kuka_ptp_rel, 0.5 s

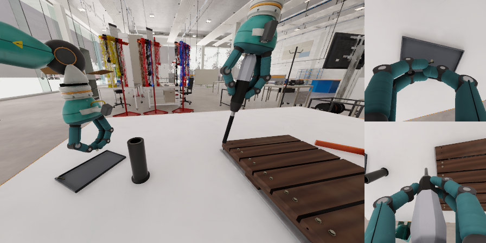R joints 114 71 -86 103 -72 76 -36, 501 -173 224, 4 16 -99, 2 -99 -16, 18, tips 0 -17 144, 12 16 146, -12 20 146. L joints 89 63 -77 95 -91 74 -148, 519 216 62, 0 -6 -100, -95 32 -2, 0, tips 0 5 129, 12 -4 130, -12 -2 129. Torso joints 438. Base. Head -4 20. Camera 197 -7 257, 94 -7 -34, -8 -100 0

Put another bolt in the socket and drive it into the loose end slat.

R: PTP_REL {A1 -5.48, A2 3.64, A3 5.03, A4 12.08, A5 4.55, A6 -18.14, A7 2.52}
R: GRIP(3.6)
L: PTP_REL {A1 -10.15, A2 13.71, A3 8.42, A4 18.10, A5 13.99, A6 -16.56, A7 41.94}
L: GRIP(0.3)
